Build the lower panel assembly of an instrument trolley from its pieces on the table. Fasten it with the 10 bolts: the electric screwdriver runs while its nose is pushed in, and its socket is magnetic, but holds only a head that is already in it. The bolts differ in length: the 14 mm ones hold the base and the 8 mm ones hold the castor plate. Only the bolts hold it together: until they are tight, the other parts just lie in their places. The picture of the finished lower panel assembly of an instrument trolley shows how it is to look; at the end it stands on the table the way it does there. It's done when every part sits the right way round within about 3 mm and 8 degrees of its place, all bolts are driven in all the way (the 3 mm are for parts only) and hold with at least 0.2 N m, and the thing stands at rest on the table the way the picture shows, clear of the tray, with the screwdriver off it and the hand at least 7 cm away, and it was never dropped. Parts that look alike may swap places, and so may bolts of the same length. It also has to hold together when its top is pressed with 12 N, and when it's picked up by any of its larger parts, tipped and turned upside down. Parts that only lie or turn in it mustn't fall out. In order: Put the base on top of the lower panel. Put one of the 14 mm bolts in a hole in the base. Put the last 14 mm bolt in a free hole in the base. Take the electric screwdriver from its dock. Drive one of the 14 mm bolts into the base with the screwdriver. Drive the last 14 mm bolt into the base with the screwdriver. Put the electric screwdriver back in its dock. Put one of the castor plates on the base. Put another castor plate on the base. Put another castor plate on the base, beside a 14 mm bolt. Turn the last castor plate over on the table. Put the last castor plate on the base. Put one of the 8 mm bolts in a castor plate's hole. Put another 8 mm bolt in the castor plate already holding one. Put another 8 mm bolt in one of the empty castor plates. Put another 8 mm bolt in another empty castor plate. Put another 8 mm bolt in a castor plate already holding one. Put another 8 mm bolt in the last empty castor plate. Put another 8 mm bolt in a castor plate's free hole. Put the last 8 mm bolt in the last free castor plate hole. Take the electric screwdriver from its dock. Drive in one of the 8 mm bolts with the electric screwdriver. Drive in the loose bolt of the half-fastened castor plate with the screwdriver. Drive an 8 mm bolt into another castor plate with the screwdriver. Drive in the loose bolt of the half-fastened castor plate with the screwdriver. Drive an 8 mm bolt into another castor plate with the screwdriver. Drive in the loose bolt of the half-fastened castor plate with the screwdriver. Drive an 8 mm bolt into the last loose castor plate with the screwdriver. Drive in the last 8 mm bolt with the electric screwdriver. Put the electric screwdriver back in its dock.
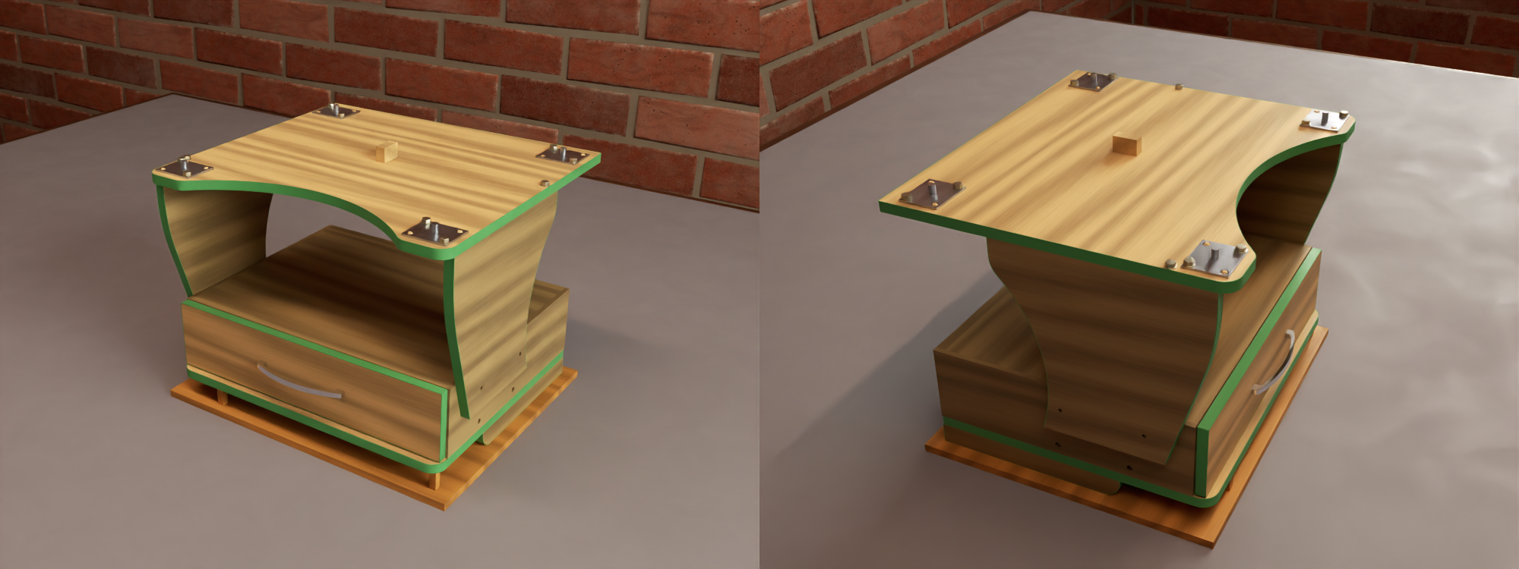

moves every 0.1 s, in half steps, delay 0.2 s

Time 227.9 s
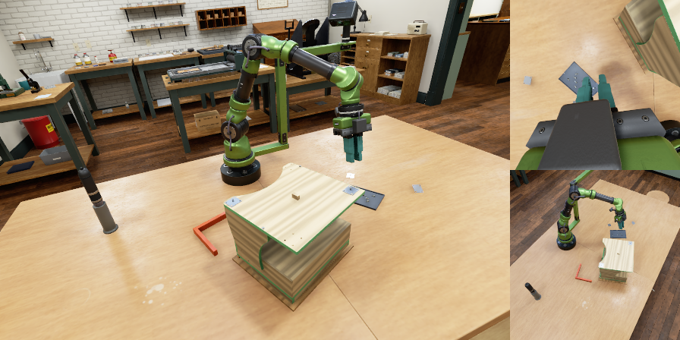C530 R568602431510597476408500461015e501521484

R527540565502446499500
R526540567500446500500
R527538569500446500500
R526538570501446502500
R523538570501446502500
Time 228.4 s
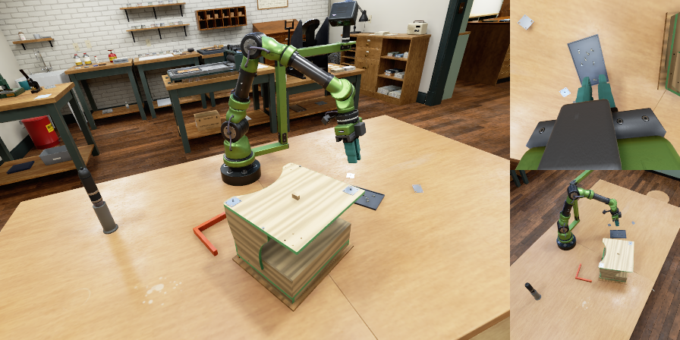C530 R576613451521597485443500418015e500521485

R523538570500446500500
R527538569502446499500
R527538572502446499500
R526534570500446500500
R521532564500452500500
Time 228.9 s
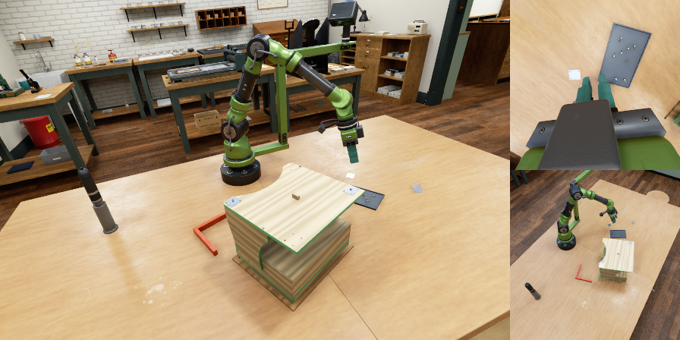C530 R582623468526597497486500401015e505523484

R517532552500460500500
R513528535500472500500
R508522521500484500500
R503514510
R501510504502498499500
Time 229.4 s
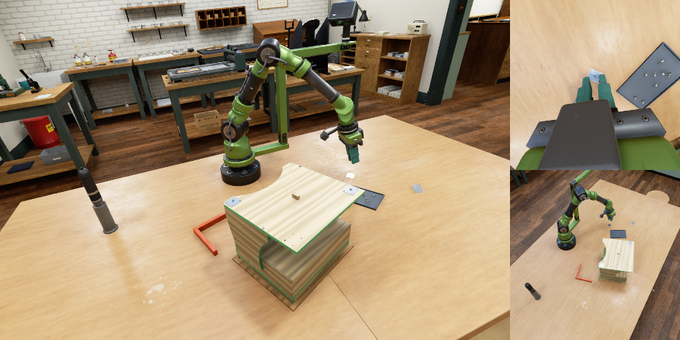C530 R587631480525597505518500402015e512527482

R500506500
hold
hold
hold
hold
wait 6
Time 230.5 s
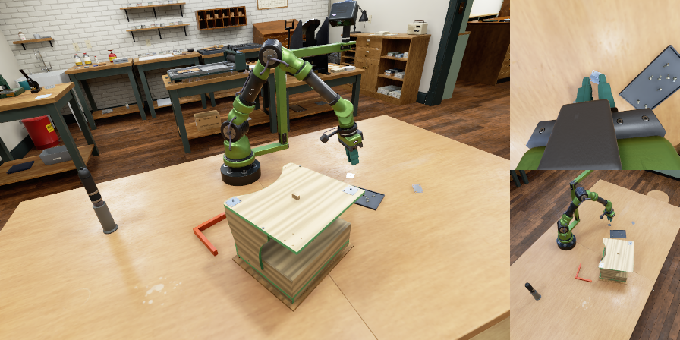C530 R587632481526597505519500402015e512527481

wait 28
R500502500
R500508500
R502516499
R503528500
R503538500
R503542500
R502540499
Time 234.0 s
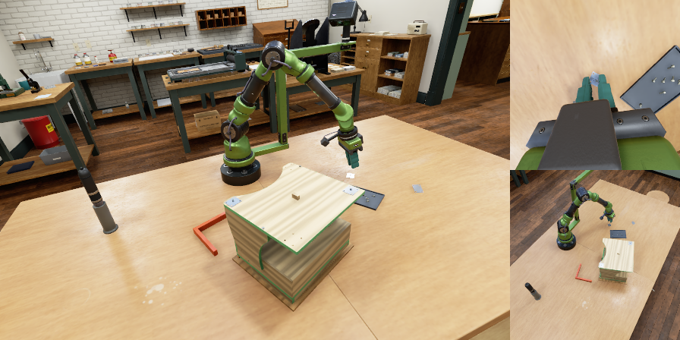C530 R587638481525597505519500402015e516529480

R502530499
R501518502
R501510502
R500506500
R499504498
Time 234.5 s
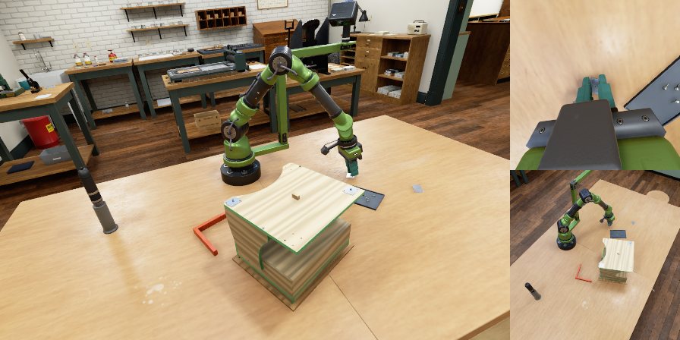C530 R588645481525597505519500402015e520533479

hold
hold
R500500500500500503485
hold
R500500500500500500500
hold
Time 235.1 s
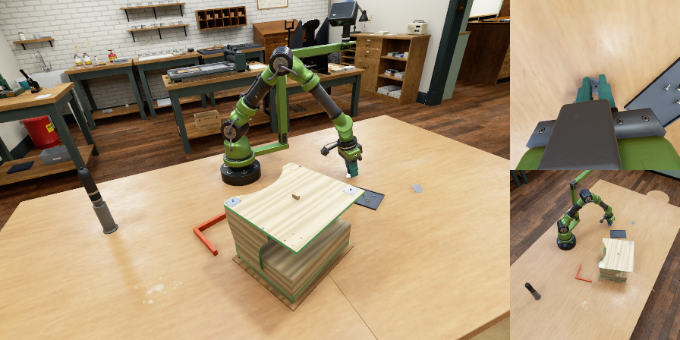C530 R587645481524597505519500402015e520533479

hold
hold
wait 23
R500498500
R500496500
R496488498
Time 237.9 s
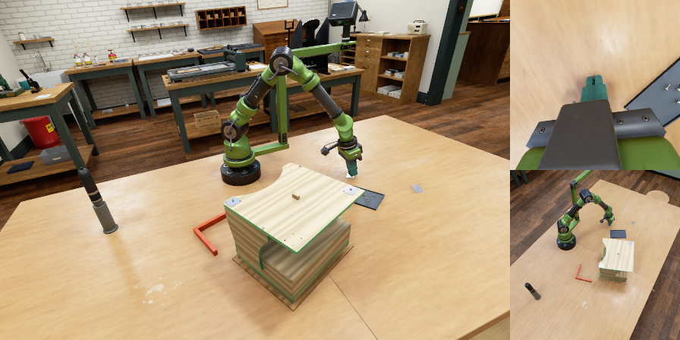C530 R587645481525597505519501402003e520533479

R493480493500502500500
R481468484500504500500
R469456473500506500500
R456446460500508500500
R447442450501510502500
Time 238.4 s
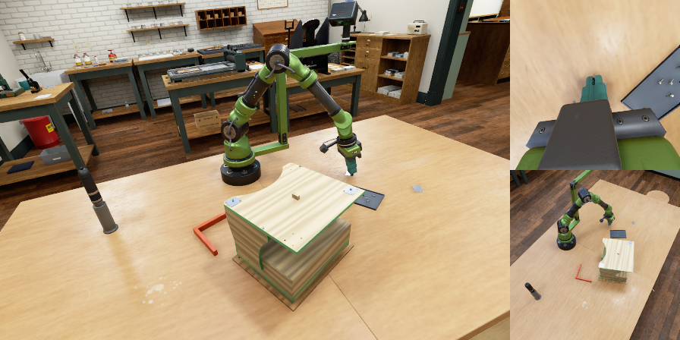C530 R584640478525597505517500401003e513528479

R443440445501510502500
R444438446498510501500
R444436446498512501500
R443434448501512502500
R443434448501512502500
